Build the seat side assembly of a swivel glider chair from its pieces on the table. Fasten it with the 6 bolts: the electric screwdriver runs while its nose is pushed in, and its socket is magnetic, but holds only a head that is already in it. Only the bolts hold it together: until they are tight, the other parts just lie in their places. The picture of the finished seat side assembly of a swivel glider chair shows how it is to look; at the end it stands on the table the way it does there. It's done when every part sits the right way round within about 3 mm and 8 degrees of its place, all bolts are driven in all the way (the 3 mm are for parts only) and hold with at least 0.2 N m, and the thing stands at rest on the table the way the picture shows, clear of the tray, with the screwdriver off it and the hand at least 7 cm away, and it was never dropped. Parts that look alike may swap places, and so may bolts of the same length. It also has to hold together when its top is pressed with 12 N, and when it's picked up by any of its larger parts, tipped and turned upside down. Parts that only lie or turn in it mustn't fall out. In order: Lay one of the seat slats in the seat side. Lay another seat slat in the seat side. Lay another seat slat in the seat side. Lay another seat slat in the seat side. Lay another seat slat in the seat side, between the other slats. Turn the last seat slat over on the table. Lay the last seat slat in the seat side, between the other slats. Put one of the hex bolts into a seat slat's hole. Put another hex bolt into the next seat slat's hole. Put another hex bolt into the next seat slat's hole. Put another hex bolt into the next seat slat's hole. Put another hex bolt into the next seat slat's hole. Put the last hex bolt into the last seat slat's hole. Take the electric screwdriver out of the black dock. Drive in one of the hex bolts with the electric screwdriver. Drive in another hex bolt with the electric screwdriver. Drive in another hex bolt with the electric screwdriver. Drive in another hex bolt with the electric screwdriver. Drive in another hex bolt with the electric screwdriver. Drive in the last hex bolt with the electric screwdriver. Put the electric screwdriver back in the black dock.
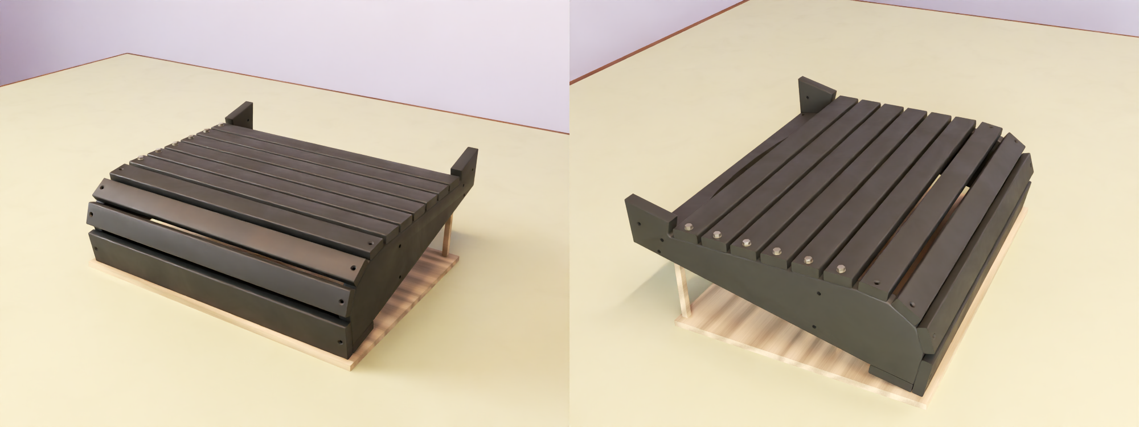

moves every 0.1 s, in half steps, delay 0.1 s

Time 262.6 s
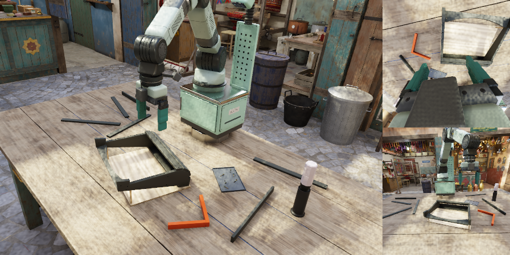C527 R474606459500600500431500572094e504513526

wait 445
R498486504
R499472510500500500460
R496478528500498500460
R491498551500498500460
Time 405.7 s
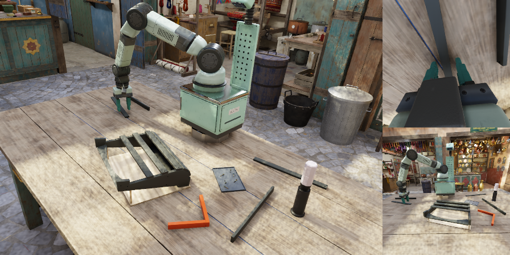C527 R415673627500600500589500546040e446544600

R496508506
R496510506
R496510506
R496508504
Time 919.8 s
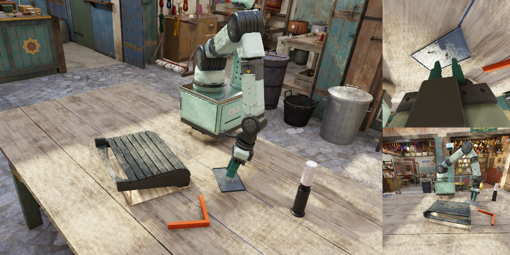C527 R545668480480598504483500402028e547535505

R504518498494508468500
R502522500497504484500
R500518502
R500508500500500498500
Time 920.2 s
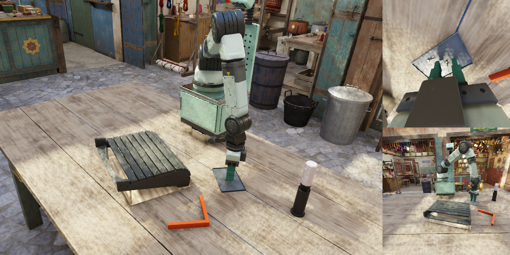C527 R546672480499600500478500402028e532536502

R500502500
hold
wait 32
R500500500500500500485
R498502500
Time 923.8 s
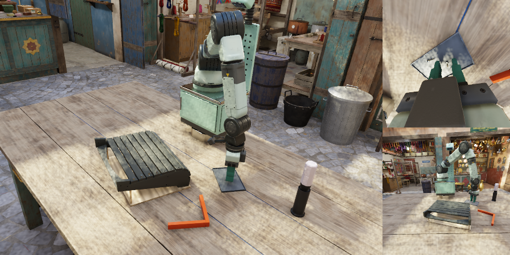C527 R546673480500600500478500402028e532537502

R496508500500502500500
R496510500
R498510498500502500500
R498508498
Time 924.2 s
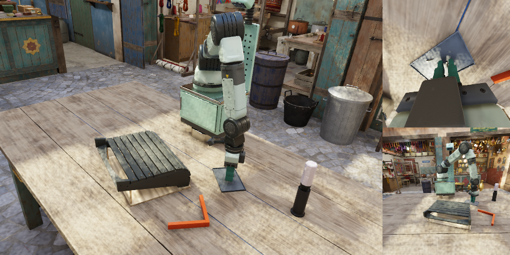C527 R546674480500600501477500403013e532538501

R500508500
R502508500
R500506500
R500506500
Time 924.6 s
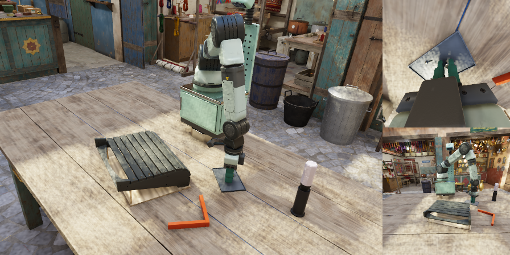C527 R545676479500600500476500403013e532539500

hold
R500504500
R500500500
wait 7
R500500500500500500493
hold
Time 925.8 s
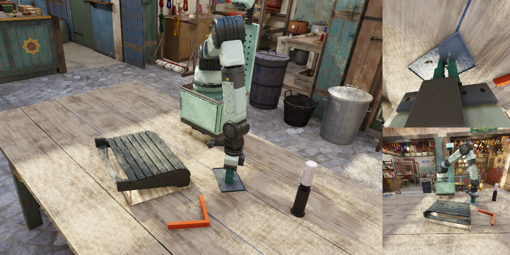C527 R545676479500600500476500403013e533540500

hold
hold
hold
R500500500500500500497
hold
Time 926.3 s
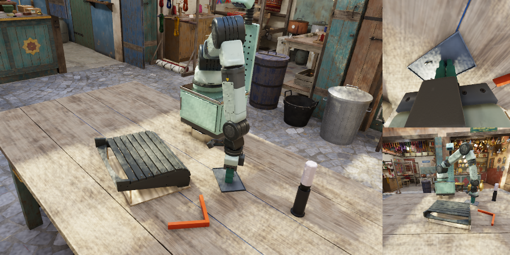C527 R545676479500600500476500403006e533540500

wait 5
R500498500
R500488500500494500500
R500480500500486500500
R502484500500472500500
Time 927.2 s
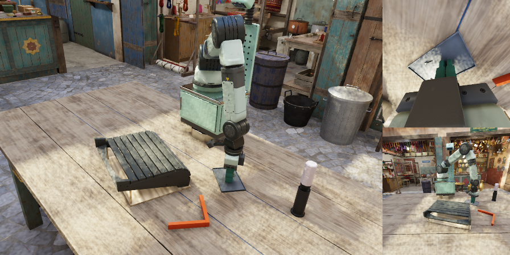C527 R545675479500600500478500402006e532539500

R502494498500462500500
R502504498500464500500
R502510498500476500500
R502510500500488500500
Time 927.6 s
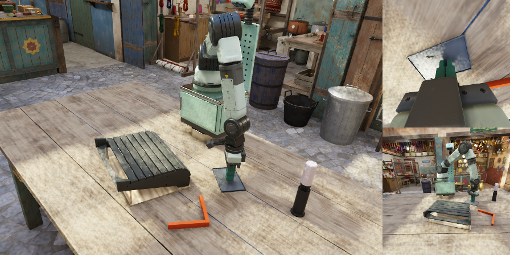C527 R546674479500600500502500400006e530538501

R500510500
R500508500
R500506500500500500508
hold
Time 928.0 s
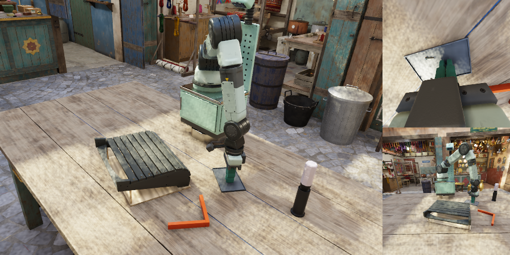C527 R546676479500600500507500400006e530540500

hold
hold
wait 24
R500498500500500500514
R500484500500500502500
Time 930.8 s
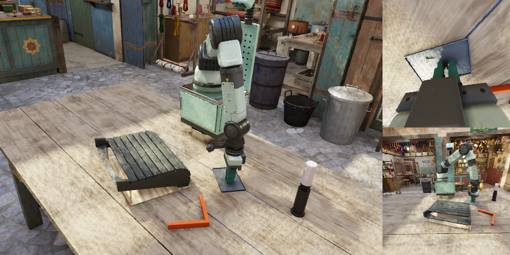C527 R546676479500600500507500400014e530540500

R500470500500500504500
R498460498499500514500
R496460500498500528500
R496472500496500542500
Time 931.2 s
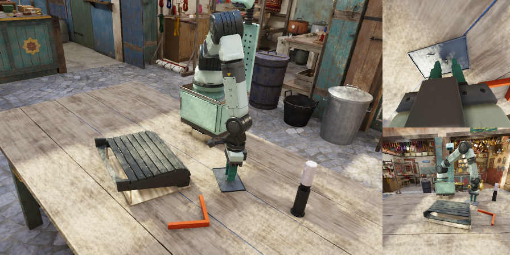C527 R546671479495600500507500400028e533535502

R496486500497500554500
R496492500496500566500
R496490500494500576500
R498488500492500581500
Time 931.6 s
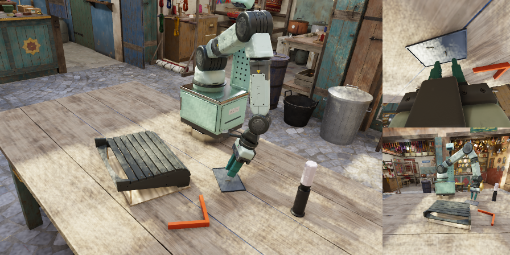C527 R545666479458591498507501400028e559537508

R498488500492500581500
R500490502494500572500
R502494502495500558500
R502510502496500540500
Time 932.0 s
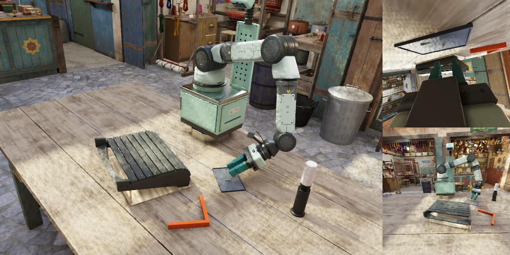C527 R545663479416554495506500400028e583557513

R500524502497500526500
R498528500499500514500
R498524500
R500514500
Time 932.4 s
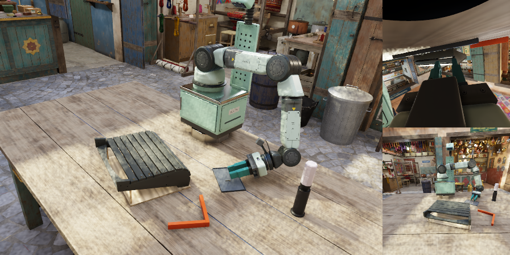C527 R545667479406534494506500400028e589573514

hold
hold
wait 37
R500502500500500500484
R500504498
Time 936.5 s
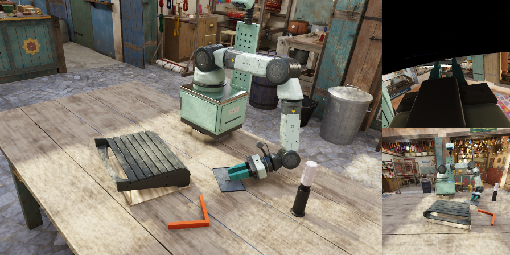C527 R545669479406534494506500400028e589574514

R502508498500502500500
R502510498
R500510500500502500500
R500510500
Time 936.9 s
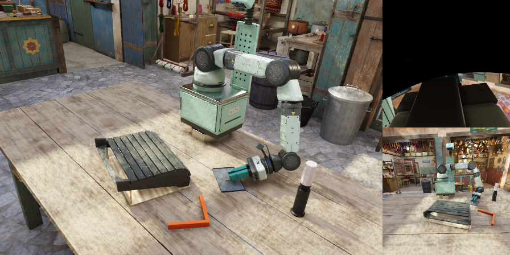C527 R545670479406534495505500400012e589576513

R500508500
R500506500
R500506500
R500506502
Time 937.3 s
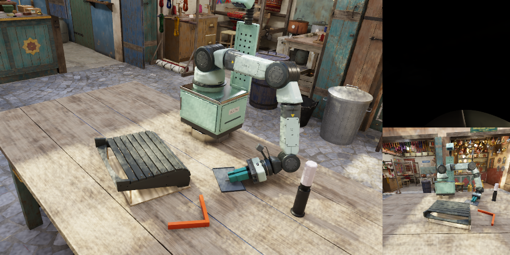C527 R545672479406534495505500400012e589578513

R500504500
R500504500
R500504500
R500500500
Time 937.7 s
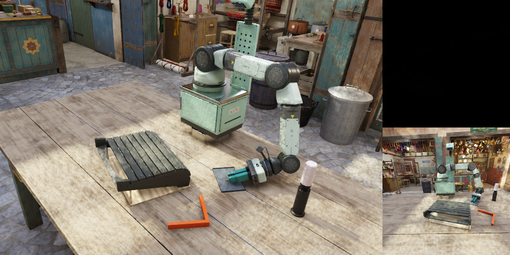C527 R545673479406534495505500400012e589579513

hold
hold
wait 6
R500500500500500500494
hold
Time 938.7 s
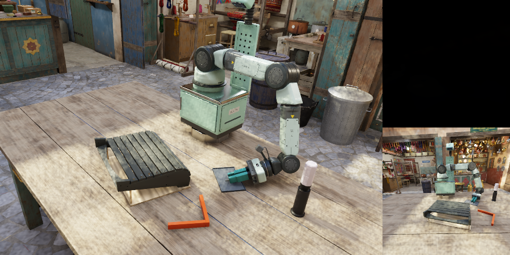C527 R545673479406534495505500400012e589579513

hold
hold
hold
R500500500500500500497
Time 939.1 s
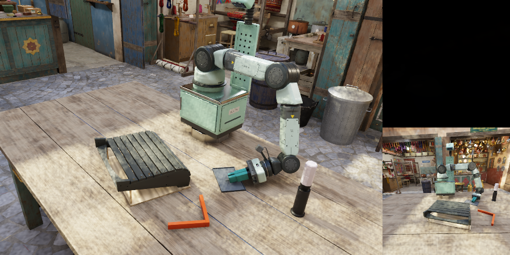C527 R545673479406534495505500400006e589579513

hold
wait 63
R498486500
R498468498502502498500
R488448497502508492500
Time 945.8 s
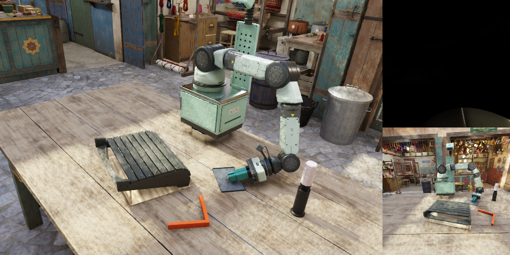C527 R545671479406534495505500400006e589577513

R474432495499514484500
R464422494499520478500
R460418492499522474500
R458420492499524474500
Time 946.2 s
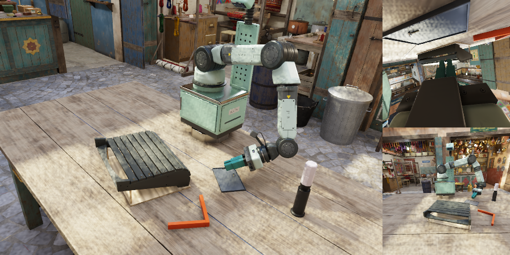C527 R539656478411546506493499400006e582559510

R458420492497524472500
R457436490494526470500
R449450485492532464500
R441474485490536460500
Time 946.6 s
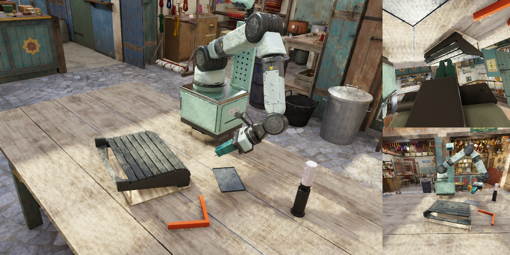C527 R529641476427565519474500403006e564537510

R435490483484538459500
R429500482480538459500
R433506482478538461500
R431508478476540461500
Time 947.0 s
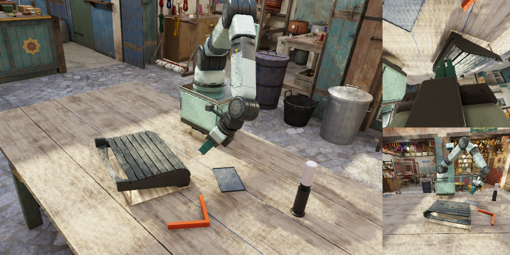C527 R515639473456586526448500414006e541527509

R430506474472538463500
R430502472468538466500
R434502471466538468500
R436504473466538472500
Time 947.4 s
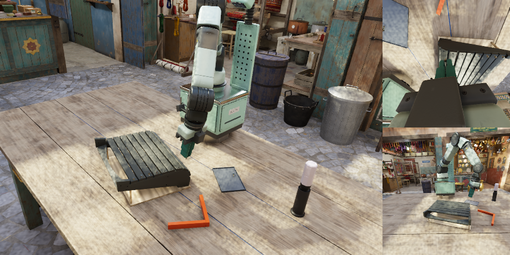C527 R500640467488598514426500433006e518522512

R437502475465536476500
R443500477469532480500
R455498480475524485500
R469506486481516491500
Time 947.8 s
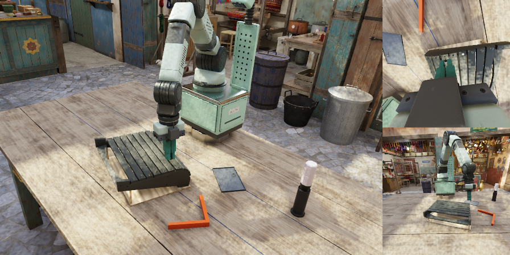C527 R487640462505599491411500454006e500521519

R480514493488510495500
R492512498
hold
hold
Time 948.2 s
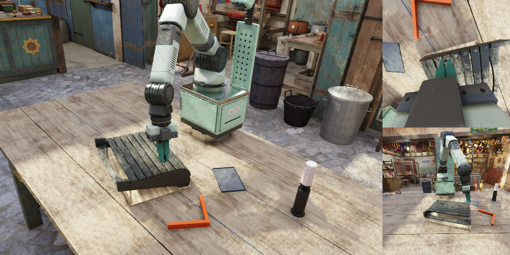C527 R483642460508598483408500460006e493522521

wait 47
R500504500
R500508500
R500510502
R498510502
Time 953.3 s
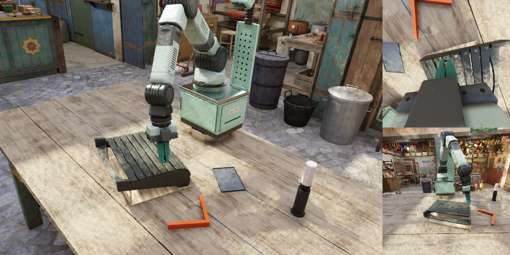C527 R484643460507598483408500460006e492523521

R498512502
R498512502
R500510502
R500510502
